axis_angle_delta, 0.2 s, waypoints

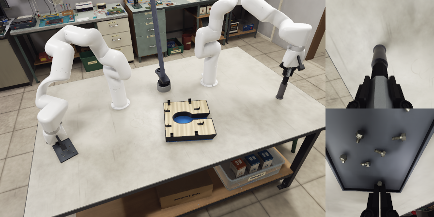R 291 -720 31, -33 -14 -93, 40 -92 0, 2. L 396 668 192, 0 0 -100, -27 -96 0, 29. Camera 1276 -384 923, -74 21 -64, 32 95 -6

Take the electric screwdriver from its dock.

right position: -0.1 0.2 0.2; rotation: 0.74 0.27 0.62 0.3; gripper: 0.0
left position: 0.0 0.0 0.3; gripper: 0.0
